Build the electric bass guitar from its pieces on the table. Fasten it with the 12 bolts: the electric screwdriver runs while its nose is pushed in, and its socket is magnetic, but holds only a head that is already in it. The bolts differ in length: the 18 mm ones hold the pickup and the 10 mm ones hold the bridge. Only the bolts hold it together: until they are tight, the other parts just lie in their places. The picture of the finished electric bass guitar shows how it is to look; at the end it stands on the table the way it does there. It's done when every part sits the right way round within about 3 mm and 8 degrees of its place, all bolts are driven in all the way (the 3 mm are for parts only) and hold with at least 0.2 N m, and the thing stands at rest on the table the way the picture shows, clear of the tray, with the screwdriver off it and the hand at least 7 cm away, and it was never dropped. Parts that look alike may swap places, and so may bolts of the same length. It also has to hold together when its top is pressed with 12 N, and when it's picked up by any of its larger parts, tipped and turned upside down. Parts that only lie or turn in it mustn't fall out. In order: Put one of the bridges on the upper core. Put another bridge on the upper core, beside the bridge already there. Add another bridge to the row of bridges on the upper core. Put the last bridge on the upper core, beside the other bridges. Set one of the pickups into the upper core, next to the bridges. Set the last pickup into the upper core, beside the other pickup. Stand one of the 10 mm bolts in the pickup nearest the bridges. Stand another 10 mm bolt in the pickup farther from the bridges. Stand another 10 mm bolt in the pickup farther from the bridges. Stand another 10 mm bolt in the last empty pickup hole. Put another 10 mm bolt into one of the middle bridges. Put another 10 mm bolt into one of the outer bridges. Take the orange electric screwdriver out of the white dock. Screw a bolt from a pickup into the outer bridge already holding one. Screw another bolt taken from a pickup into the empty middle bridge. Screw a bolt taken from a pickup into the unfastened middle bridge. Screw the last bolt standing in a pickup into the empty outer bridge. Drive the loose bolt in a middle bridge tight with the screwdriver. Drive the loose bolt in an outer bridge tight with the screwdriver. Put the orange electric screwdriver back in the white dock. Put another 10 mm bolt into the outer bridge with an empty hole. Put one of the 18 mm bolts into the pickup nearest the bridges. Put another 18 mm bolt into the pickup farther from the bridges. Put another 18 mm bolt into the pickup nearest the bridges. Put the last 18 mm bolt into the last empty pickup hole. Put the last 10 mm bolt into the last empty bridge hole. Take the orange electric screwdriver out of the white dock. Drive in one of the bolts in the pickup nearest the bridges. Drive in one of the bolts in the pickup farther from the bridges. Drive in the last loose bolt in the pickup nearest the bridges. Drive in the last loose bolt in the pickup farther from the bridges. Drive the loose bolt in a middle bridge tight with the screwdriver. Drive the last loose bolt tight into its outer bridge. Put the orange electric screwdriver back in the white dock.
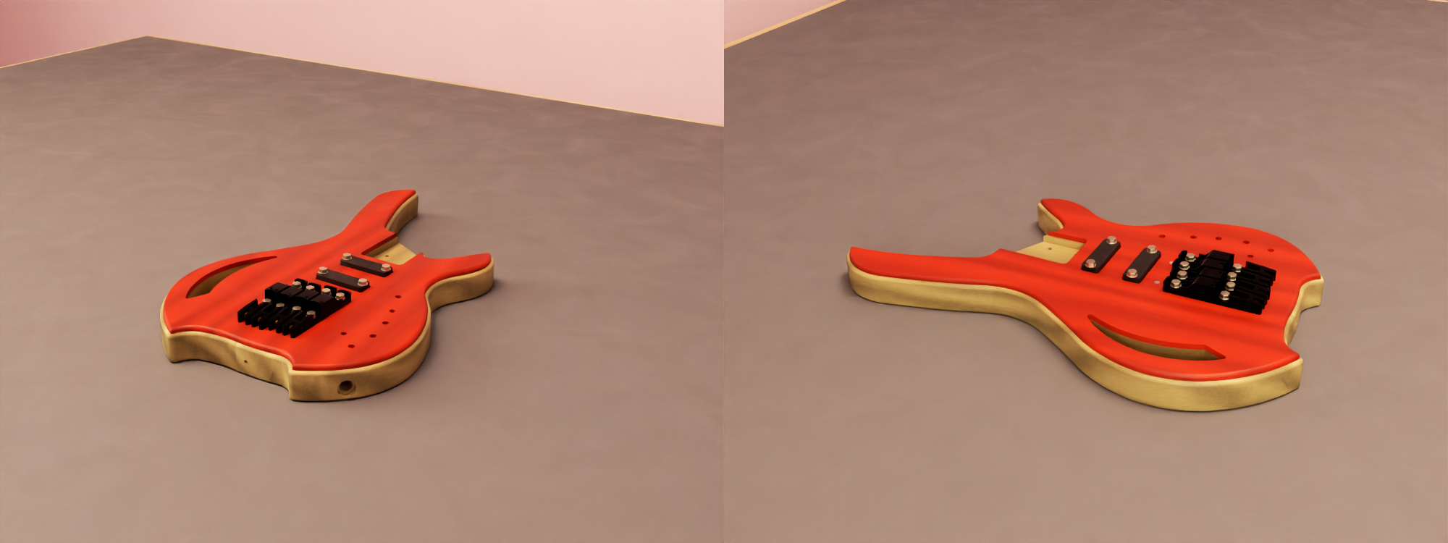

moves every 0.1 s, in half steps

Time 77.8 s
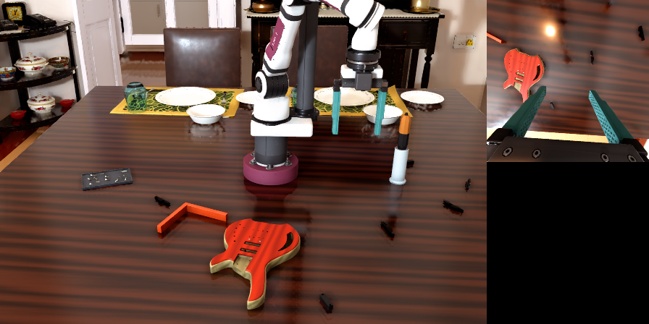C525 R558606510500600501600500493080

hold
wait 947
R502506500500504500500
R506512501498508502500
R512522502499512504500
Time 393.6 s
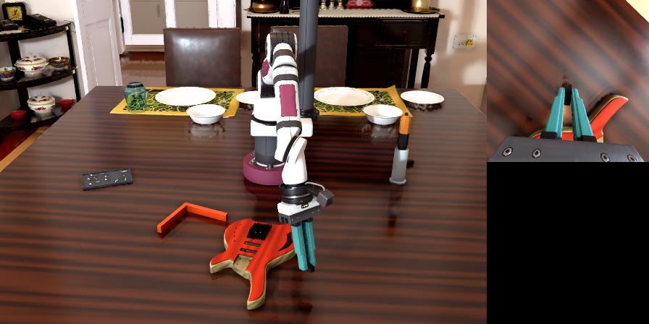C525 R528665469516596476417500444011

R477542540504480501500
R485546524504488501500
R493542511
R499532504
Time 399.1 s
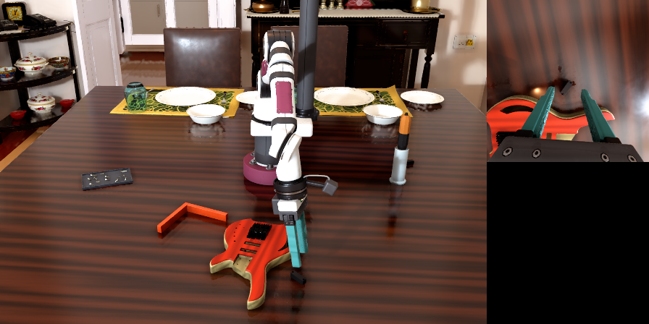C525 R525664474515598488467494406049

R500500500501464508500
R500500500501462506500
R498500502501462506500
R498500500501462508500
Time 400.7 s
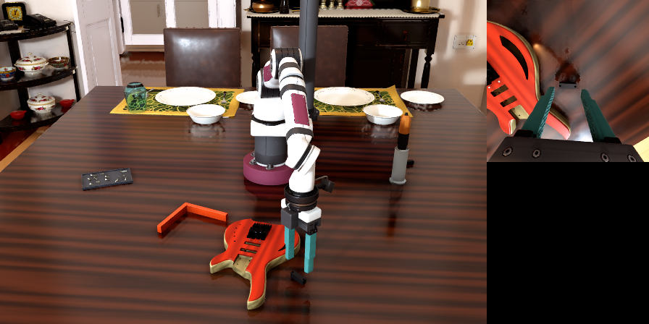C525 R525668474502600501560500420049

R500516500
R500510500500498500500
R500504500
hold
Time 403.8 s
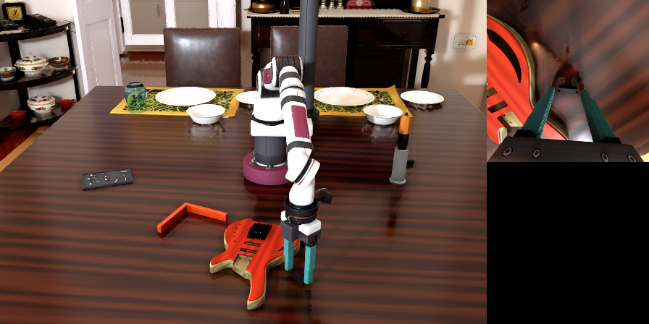C525 R525675474501600501562500421049

R500506500498500500483
hold
hold
hold
hold
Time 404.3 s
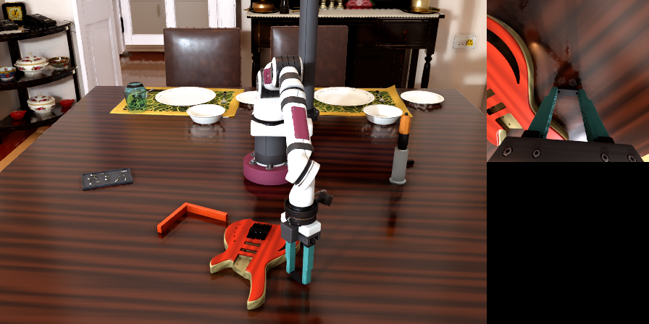C525 R525676474501600500561499421038

R500500500500500502491
hold
hold
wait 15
R500496500
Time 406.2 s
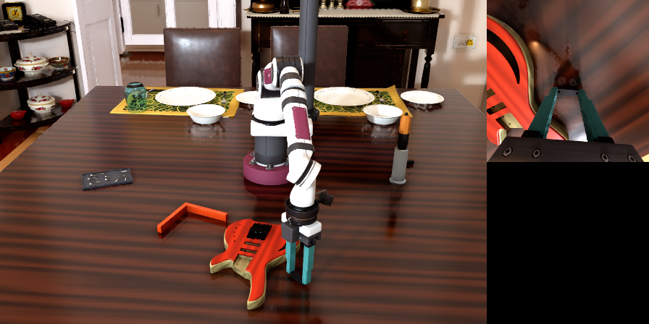C525 R525676474500600500561500421038

R500486500
R498472502
R493458507502496500500
R482452517502488500500
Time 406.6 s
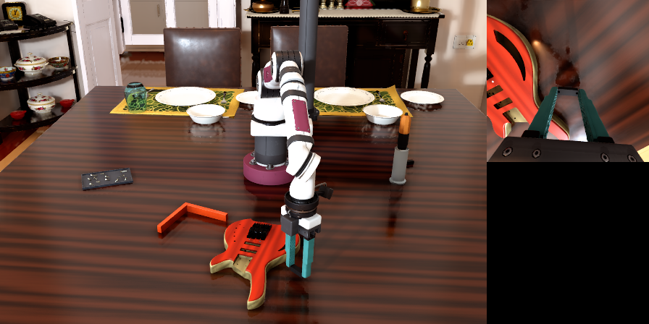C525 R524670474501600500562500422038

R466458533502478500500
R452470547500470500500
R443484557502464500500
R444494561502464502500
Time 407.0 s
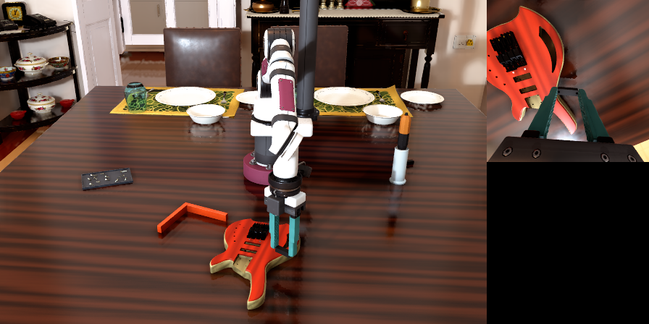C525 R517664481501600499574499433038

R446500558502466502500
R451502553502468502500
R456504545502472500500
R463504538502478502500
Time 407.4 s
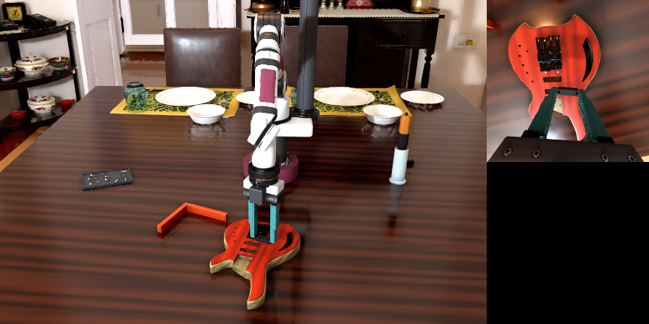C525 R505664494501600500589499455038

R472506530502482502500
R479508523502486502500
R486510516500492500500
R493508509500496500500
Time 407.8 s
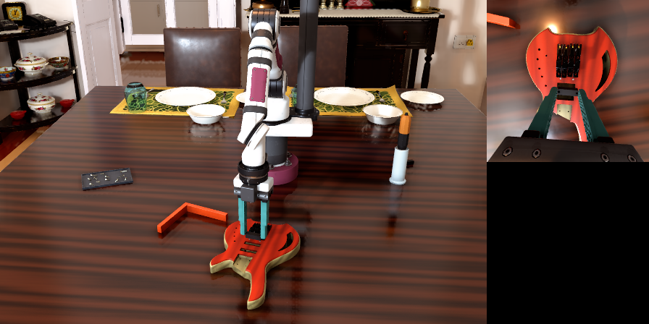C525 R501666499501600501593500464038

hold
hold
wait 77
R500502500
R498506500
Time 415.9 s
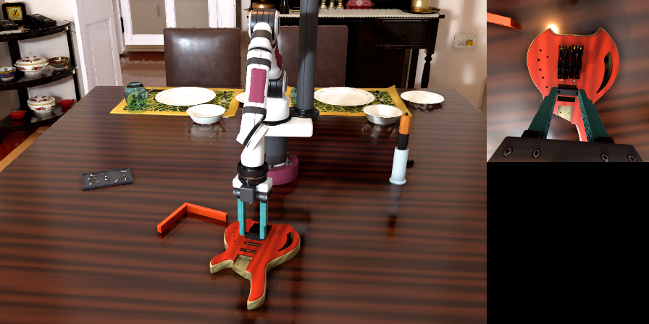C525 R501666499501600501594500465038

R498510500
R498512500
R500512500502500502500
R500510500
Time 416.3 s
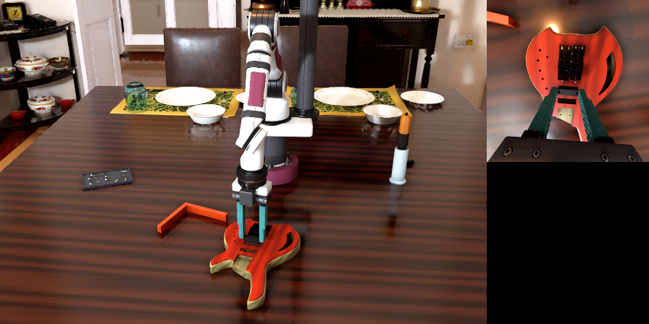C525 R500668500501600501594500465038

R500506500
hold
hold
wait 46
R500500500500500498500
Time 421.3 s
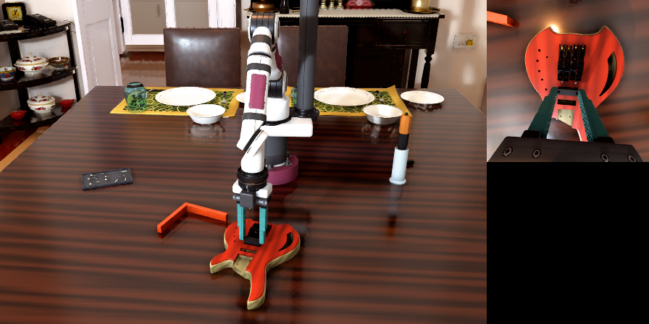C525 R500669500500600502594501465038

R500502500497500496500
R500502500497500494500
R500506500
R500508500
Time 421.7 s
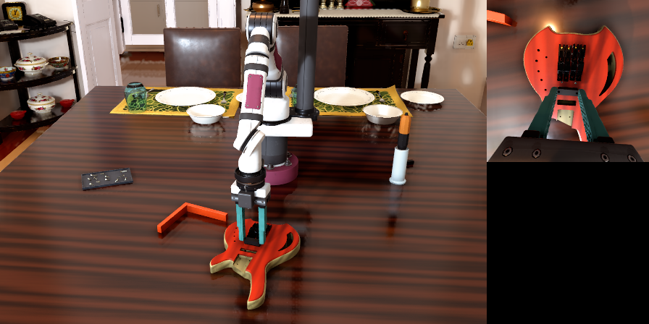C525 R500670500503600501594497465038

hold
hold
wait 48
R500506500
R500510500
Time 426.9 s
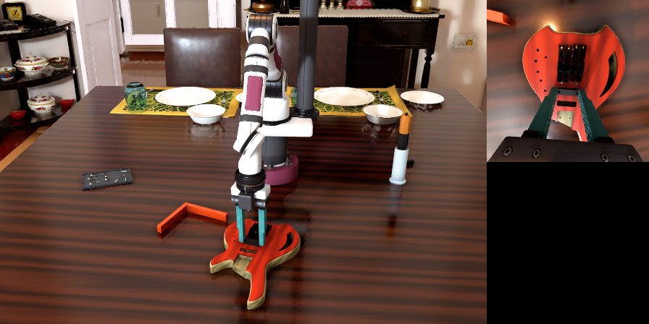C525 R500671500503600501594498465038

hold
hold
hold
hold
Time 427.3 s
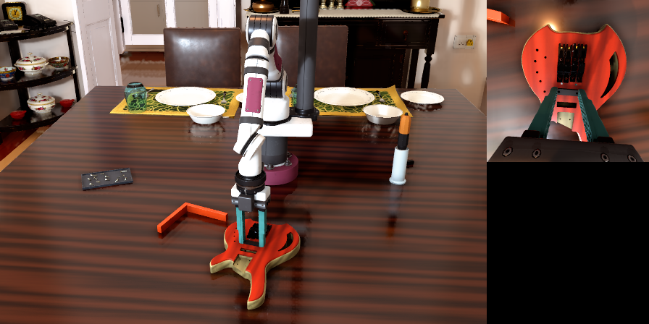C525 R500672500503600501594498465038

hold
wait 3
R500502500500500500514
R500502500500500500511
hold
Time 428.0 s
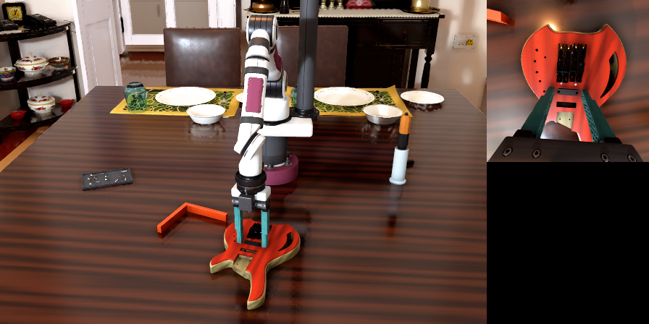C525 R500672499503600501594498465051

hold
hold
hold
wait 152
R500498500
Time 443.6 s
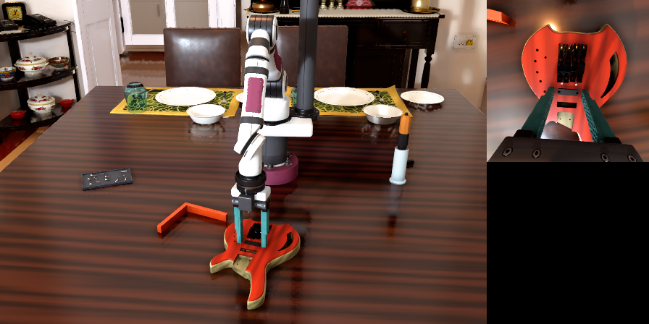C525 R500672500502600501594498465049

R500488500
R502472500
R504456499
R512442498498500500500
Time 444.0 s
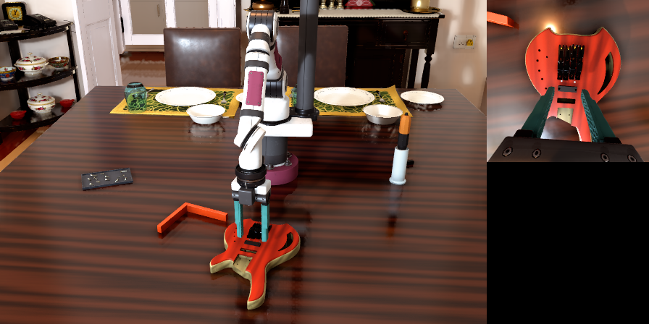C525 R501666499503600500594498465049

R528428496496500501500
R546422495496498501500
R564426497494496499500
R581434499492496499500
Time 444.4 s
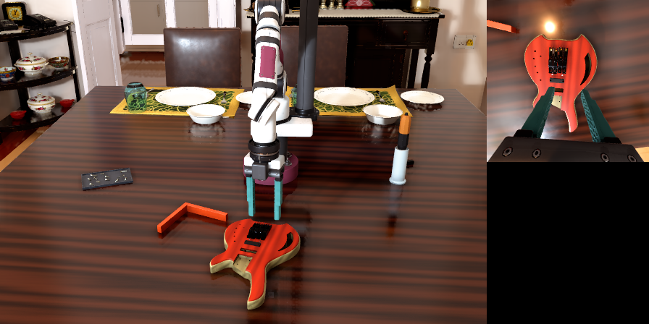C525 R509651499502600496594497466049

R593446501492496499500
R599460502492494501500
R604468503492494501500
R605476503492494503500
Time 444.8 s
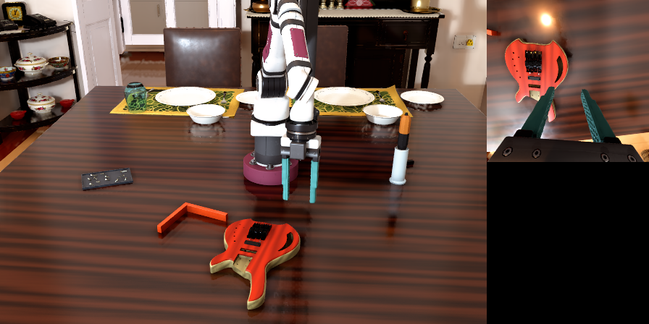C525 R529641499500600490595497470049

R607484503492494503500
R608492505493492505500
R606498509491490507500
R605500515489488508500
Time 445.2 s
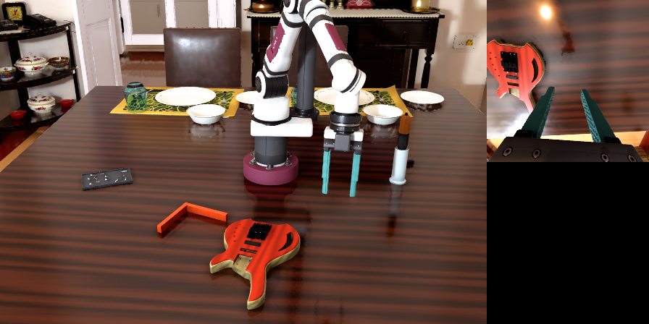C525 R551639500495599484597501475049

R603500526487484508500
R600500536487480506500
R594500549488476504500
R588500562490472501500
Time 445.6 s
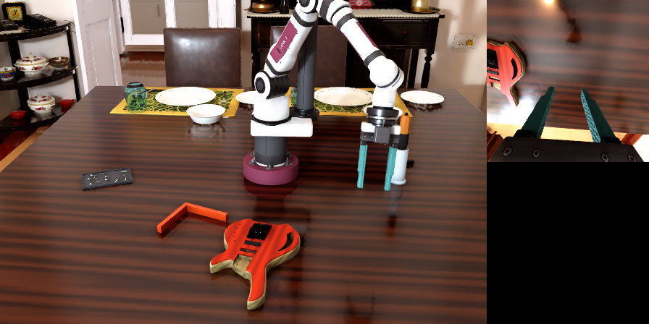C525 R572639507492596474599505488049

R581500571494470501500
R577500576496472499500
R578500578495474497500
R580500578497478494500
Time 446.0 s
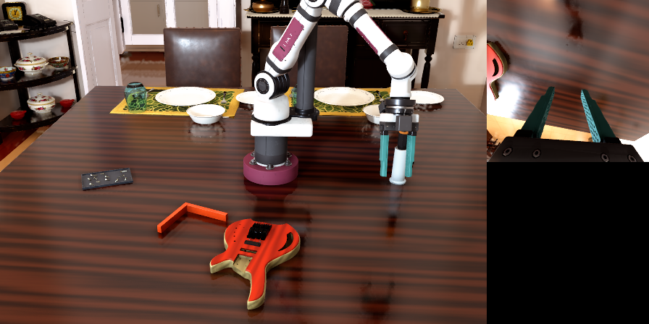C525 R589638522498595468600505508049

R582502577499482494500
R582502577499484494500
R580502578499486496500
R578500578499488496500
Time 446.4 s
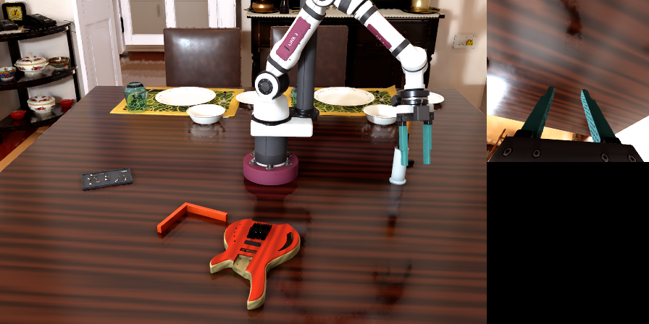C525 R605638538504594466598503519049

R576500580499490494500
R572502583499492494500
R569502587501494494500
R565502590501494494500
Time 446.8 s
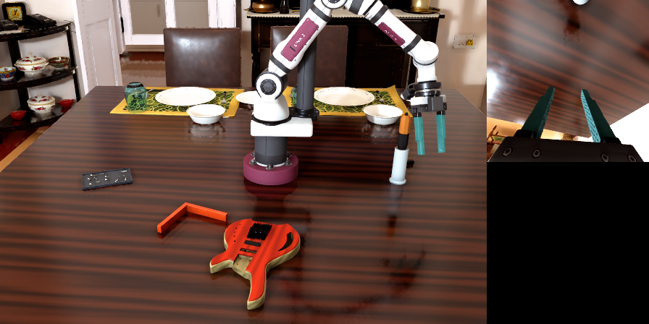C525 R620638555508593465597500524049

R560506593
R556508595501496496500
R548510598501496496500
R541512601501496496500
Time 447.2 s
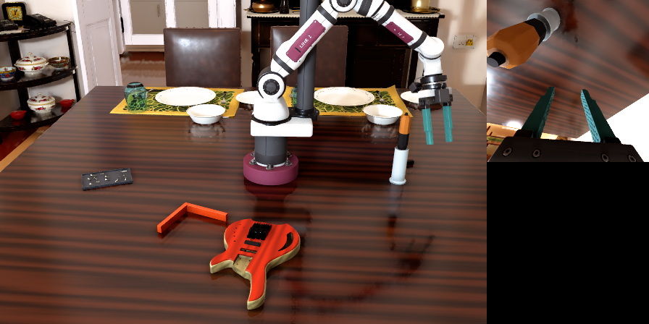C525 R632639575511593465596498527049

R533514602501496496500
R523520604502494498500
R511526604
R496532602504494499500
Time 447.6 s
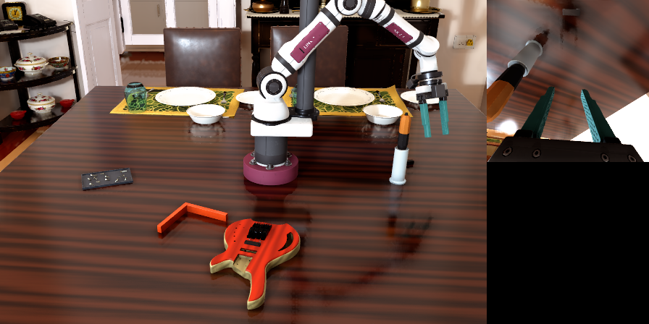C525 R637643596513593465596497529049

R482542600504494501500
R473550591505494503500
R466560576505494503500
R466566559505494503500
